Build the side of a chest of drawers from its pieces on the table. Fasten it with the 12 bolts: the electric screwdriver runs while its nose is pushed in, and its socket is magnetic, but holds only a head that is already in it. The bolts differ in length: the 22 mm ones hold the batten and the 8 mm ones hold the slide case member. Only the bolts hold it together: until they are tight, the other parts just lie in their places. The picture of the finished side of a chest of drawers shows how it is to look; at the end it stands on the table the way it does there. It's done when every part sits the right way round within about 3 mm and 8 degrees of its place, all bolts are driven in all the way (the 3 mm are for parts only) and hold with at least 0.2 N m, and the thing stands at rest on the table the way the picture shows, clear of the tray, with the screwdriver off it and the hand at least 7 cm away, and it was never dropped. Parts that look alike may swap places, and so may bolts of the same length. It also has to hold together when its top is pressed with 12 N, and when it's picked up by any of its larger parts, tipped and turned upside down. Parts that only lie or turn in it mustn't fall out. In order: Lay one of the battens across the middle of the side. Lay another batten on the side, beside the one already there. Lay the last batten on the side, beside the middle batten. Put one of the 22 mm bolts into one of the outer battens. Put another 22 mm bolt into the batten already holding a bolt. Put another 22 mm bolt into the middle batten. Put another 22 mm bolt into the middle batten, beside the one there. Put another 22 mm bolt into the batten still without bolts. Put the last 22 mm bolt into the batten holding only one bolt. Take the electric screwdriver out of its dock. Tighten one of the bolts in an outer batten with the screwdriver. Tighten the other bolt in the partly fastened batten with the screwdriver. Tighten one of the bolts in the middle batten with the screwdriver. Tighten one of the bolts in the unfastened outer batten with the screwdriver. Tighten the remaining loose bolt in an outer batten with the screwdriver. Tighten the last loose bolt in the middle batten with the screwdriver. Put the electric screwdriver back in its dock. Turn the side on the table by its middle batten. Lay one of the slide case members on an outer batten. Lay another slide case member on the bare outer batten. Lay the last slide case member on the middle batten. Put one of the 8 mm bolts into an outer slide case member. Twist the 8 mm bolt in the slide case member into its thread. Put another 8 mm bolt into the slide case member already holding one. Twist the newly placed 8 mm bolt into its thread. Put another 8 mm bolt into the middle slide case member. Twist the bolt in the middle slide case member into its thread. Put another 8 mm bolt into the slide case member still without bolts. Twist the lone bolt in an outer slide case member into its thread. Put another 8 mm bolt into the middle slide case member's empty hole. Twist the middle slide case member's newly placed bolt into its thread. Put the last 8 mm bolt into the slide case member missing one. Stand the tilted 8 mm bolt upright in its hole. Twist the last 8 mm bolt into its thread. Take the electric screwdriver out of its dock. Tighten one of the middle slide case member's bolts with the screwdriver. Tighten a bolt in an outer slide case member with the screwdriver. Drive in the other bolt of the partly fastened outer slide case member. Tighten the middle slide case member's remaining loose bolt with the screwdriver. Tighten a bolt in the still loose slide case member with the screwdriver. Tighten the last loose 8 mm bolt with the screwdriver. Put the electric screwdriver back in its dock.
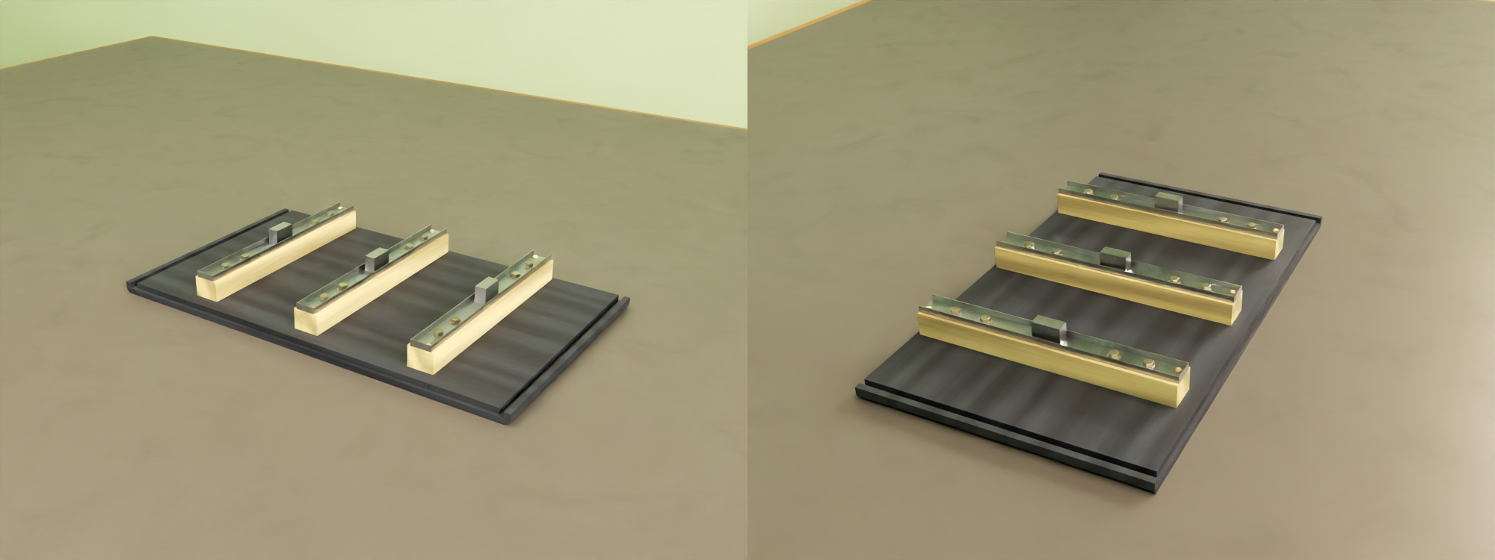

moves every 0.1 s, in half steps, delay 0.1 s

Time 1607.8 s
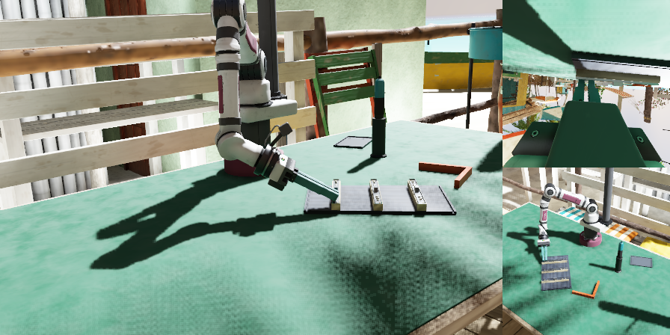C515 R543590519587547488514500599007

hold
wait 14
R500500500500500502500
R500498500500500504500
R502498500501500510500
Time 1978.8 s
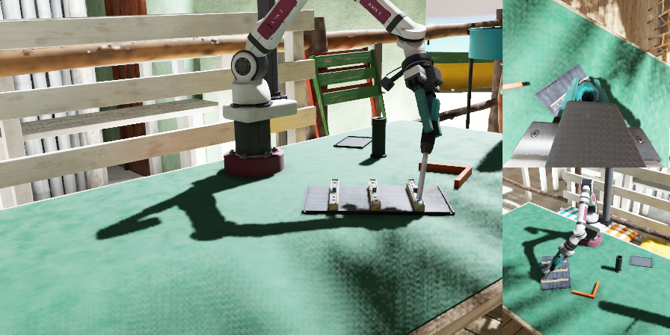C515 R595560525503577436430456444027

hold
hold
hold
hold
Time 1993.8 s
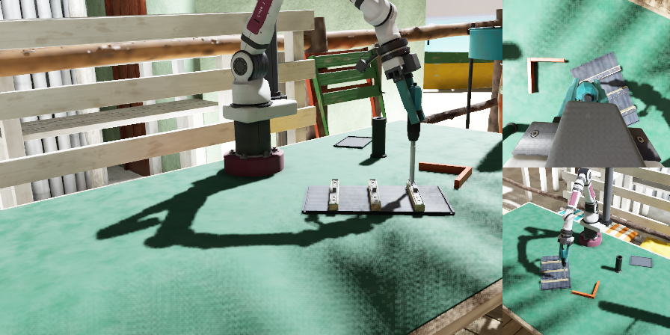C515 R592556541530593477439500421027

hold
hold
hold
hold
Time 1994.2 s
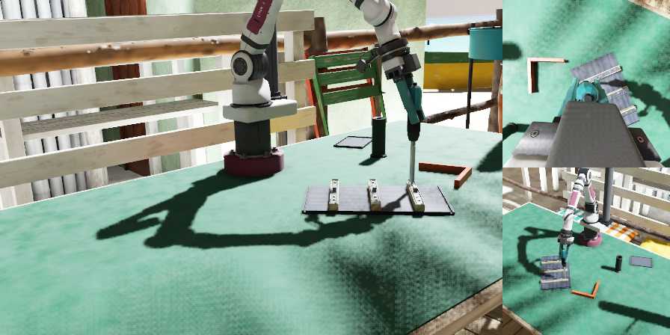C515 R592556541530593477439500421027

hold
hold
hold
R500504500
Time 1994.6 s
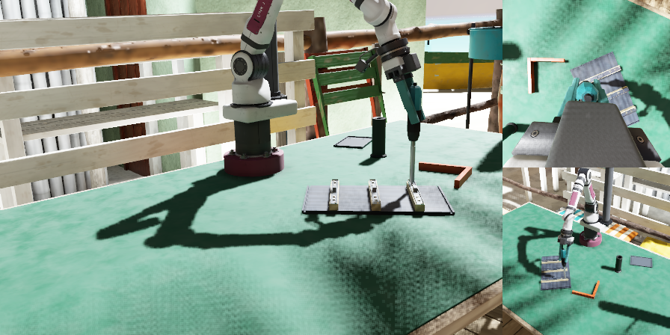C515 R592556541530593477439500421027

R500506500
R500508500
R502508500
R502508502
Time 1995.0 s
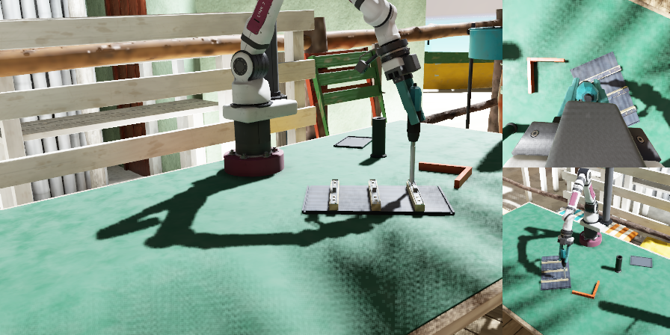C515 R592557541530593477439500421027

hold
hold
hold
R500508500
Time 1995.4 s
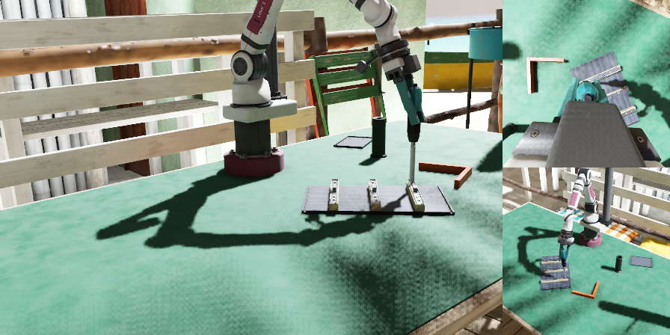C515 R592557541529593477439499421027

hold
R500508500
hold
R502508500
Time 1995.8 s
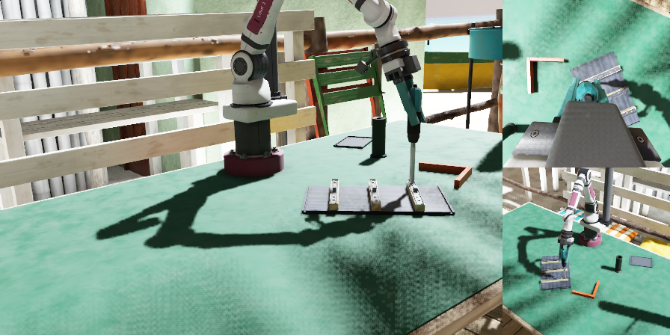C515 R592557541530593477439500421027

hold
hold
R500508500
hold
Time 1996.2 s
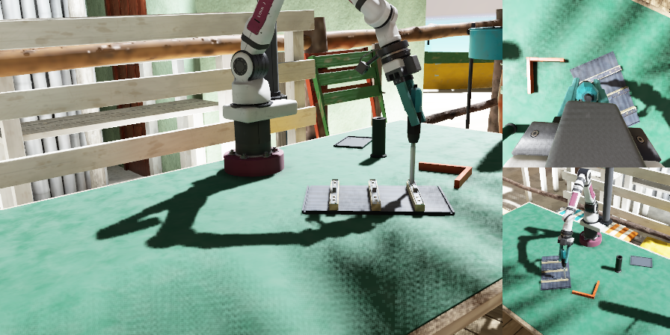C515 R592557541529593477439500421027

hold
hold
hold
hold
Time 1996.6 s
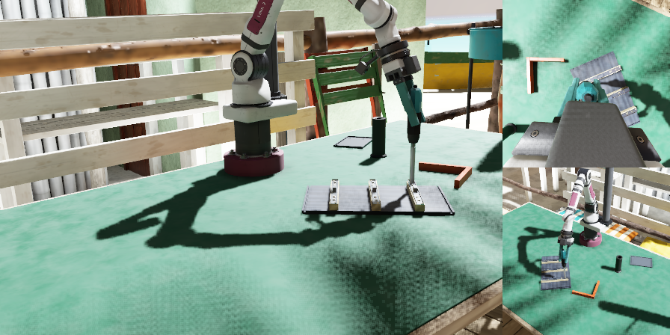C515 R592557541530593477439500421027

hold
hold
hold
R500508500
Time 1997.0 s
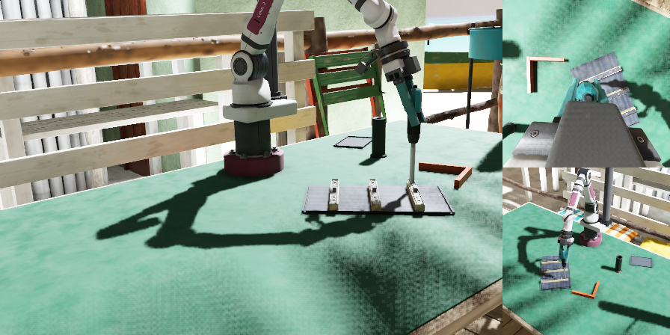C515 R592557541530593477440500420027

hold
hold
hold
hold
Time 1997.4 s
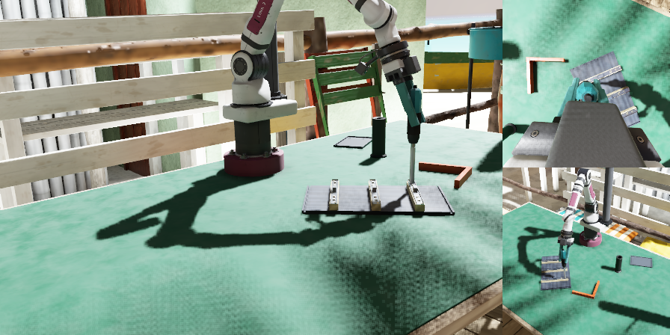C515 R592558541530593477439500421027

hold
hold
hold
hold
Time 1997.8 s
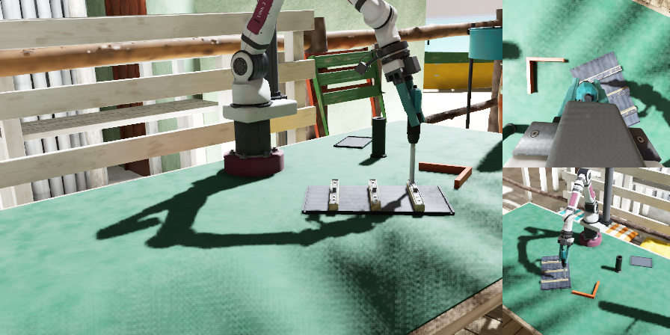C515 R592558541530593477439500421027

hold
hold
hold
hold
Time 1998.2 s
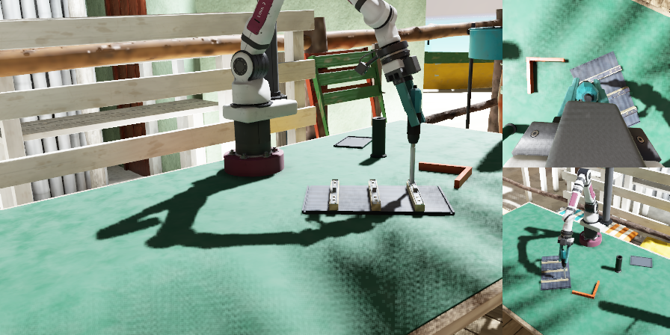C515 R592558541530593477439500421027

hold
hold
hold
hold
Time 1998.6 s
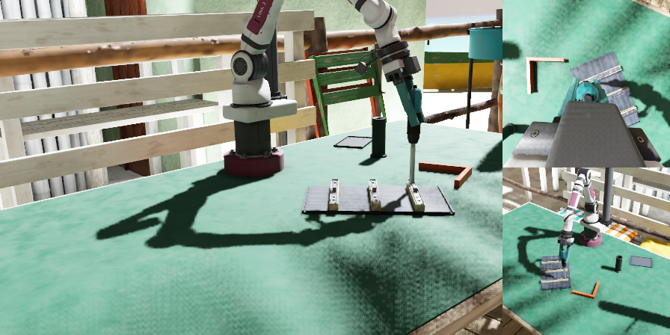C515 R592558541530593477439500421027

hold
hold
hold
hold
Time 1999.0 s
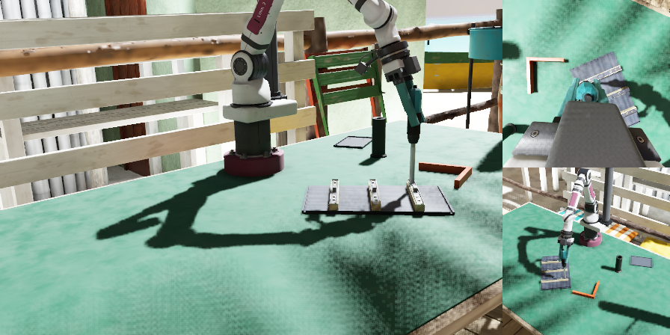C515 R592558541530593477439500421027

hold
R500506496502500500500
R499500492506500499500
R498500484510500497500
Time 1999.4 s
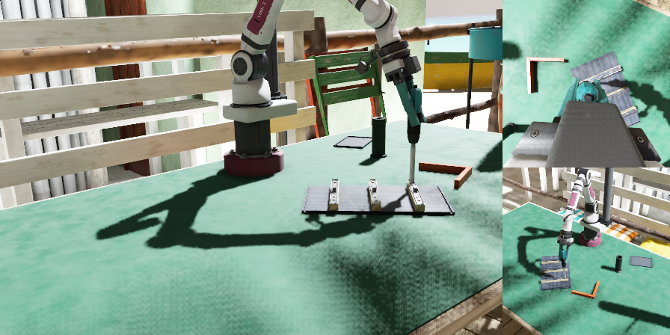C515 R592557540530593478439500421027

R495504476516500496500
R496506466520502496500
R498510460524502495500
R497512456524502495500
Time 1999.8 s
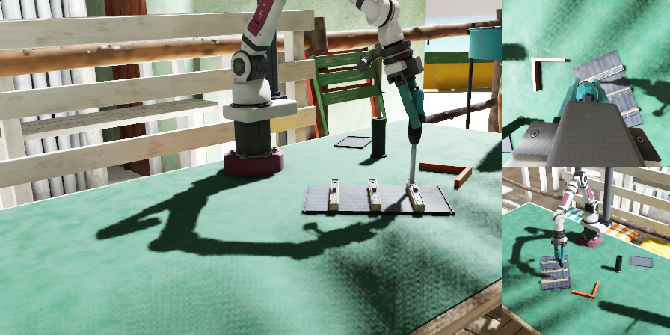C515 R591557535532595493440514422027

R496514458521502494500
R496514460519502492500
R496514462515502494500
R497512470512502495500
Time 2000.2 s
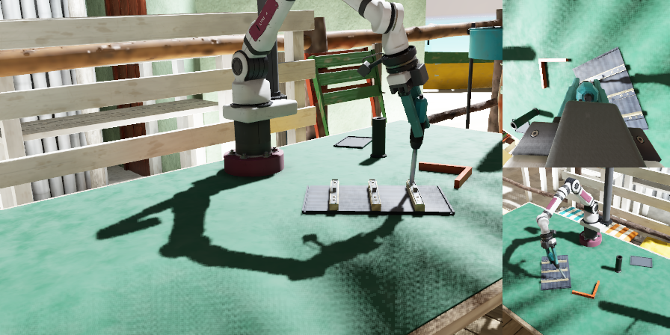C515 R590559527535593514440533427027

R498508478506502495500
R501506488502500498500
hold
hold
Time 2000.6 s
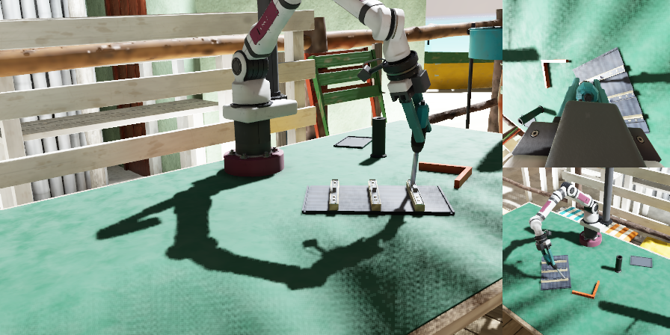C515 R590561524536591520441539430027

hold
hold
hold
hold
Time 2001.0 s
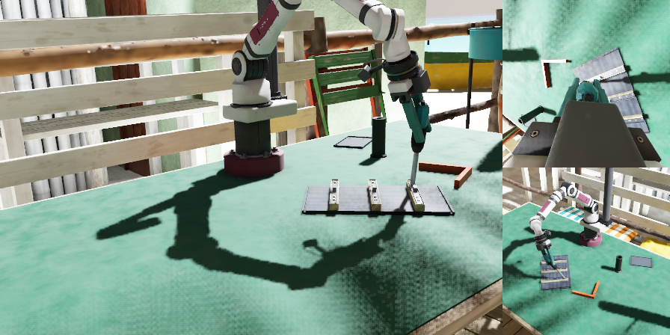C515 R590561524536591520441539430027

hold
hold
hold
hold
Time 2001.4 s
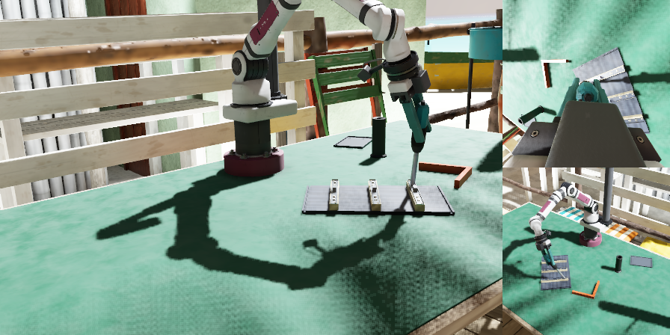C515 R590561524536591520441539430027

hold
hold
hold
hold
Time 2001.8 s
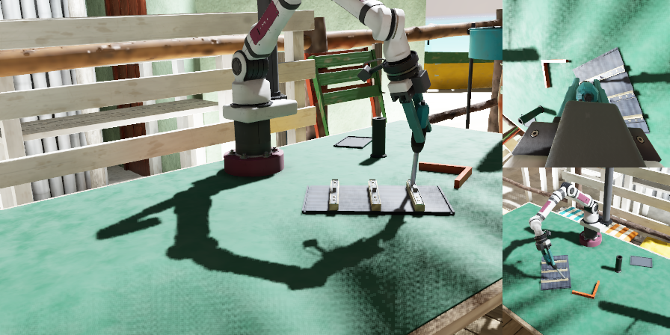C515 R590561524536591520441539430027

hold
hold
hold
hold
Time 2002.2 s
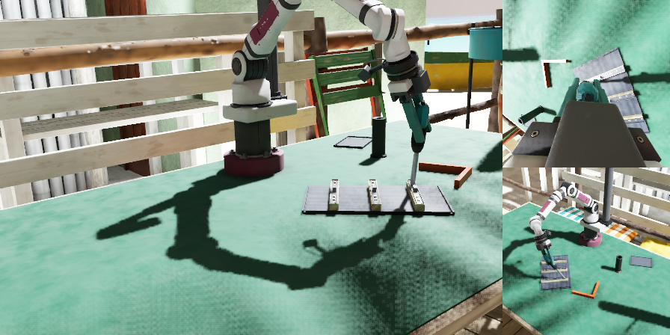C515 R590561524536591520441539430027

hold
hold
hold
hold
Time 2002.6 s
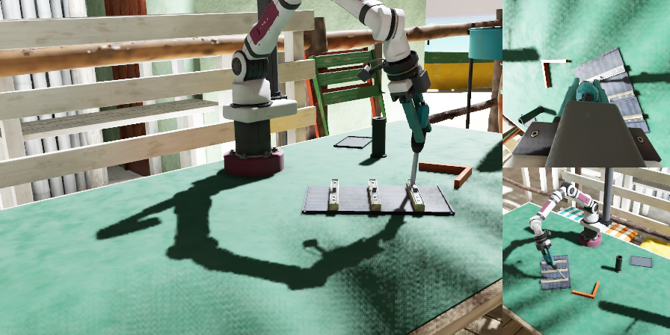C515 R590561524536591520441539430027

hold
hold
hold
hold
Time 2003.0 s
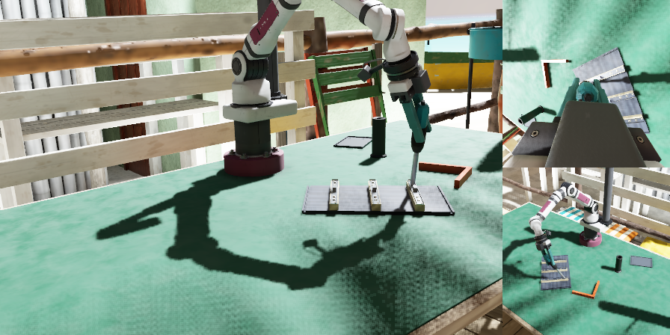C515 R590561524536591520441539430027

hold
hold
hold
hold
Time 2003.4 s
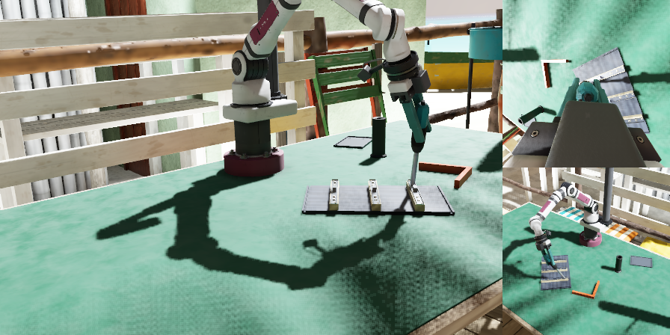C515 R590561524536591520441539430027

hold
hold
hold
hold
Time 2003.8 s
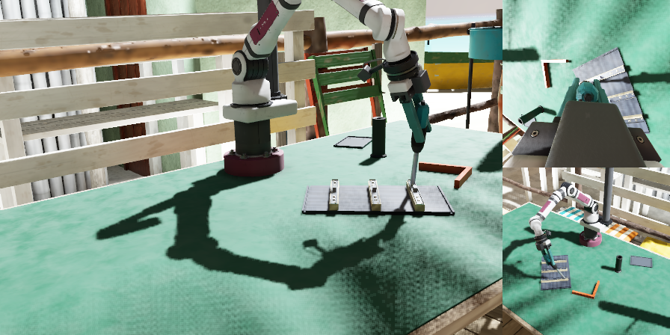C515 R590561524536591520441539430027

hold
hold
hold
hold
